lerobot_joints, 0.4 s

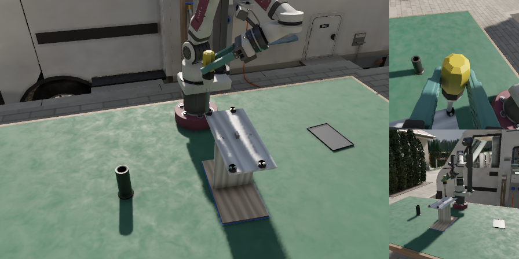R joints -22 15 99 -93 139 -97, 271 -49 354, -31 -79 -53, -93 36 0, 33. Camera 1079 -308 745, -78 22 -58, 27 96 0
{"j1.pos": -22.3, "j2.pos": 15.1, "j3.pos": 99.3, "j4.pos": -93.2, "j5.pos": 138.8, "j6.pos": -97.1, "grip.pos": 41}

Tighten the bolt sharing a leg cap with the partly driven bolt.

{"j1.pos": -22.5, "j2.pos": 14.8, "j3.pos": 99.2, "j4.pos": -93.6, "j5.pos": 139.4, "j6.pos": -97.7, "grip.pos": 0}
